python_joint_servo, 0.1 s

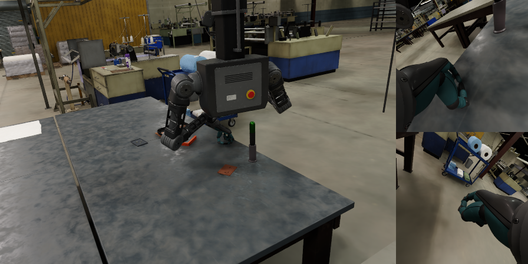R joints 24 33 -2 74 28 -57 5, 647 -493 65, 8 -1 -100, 98 -20 8, 0, tips 33 78 94, 28 110 122, 6 40 64, -10 38 59. L joints 11 17 -54 108 56 -87 -54, 228 -49 -2, -15 5 -99, 45 89 -2, 13, tips 17 -27 107, 17 -65 108, 6 -45 63, -10 -43 56. Torso joints 344. Base. Camera -1380 629 772, 89 -28 -36, -32 -94 -8
right.servo_j([0.421, 0.574, -0.035, 1.285, 0.487, -1.003, 0.085])
right.gripper.move(0.000)
right.move_thumb(0.033, 0.078, 0.094)
right.move_index(0.028, 0.110, 0.122)
right.move_middle(0.006, 0.040, 0.064)
right.move_ring(-0.010, 0.038, 0.059)
left.servo_j([0.198, 0.294, -0.947, 1.893, 0.979, -1.511, -0.946])
left.gripper.move(0.013)
left.move_thumb(0.017, -0.027, 0.107)
left.move_index(0.017, -0.065, 0.108)
left.move_middle(0.006, -0.045, 0.063)
left.move_ring(-0.010, -0.043, 0.056)
torso.move(0.344)
base.move(0.000, 0.000, 0.000)

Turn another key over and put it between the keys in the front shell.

left.servo_j([0.185, 0.336, -0.970, 1.953, 0.951, -1.441, -1.063])
left.gripper.move(0.000)
left.move_thumb(0.018, -0.033, 0.104)
left.move_index(0.018, -0.057, 0.105)
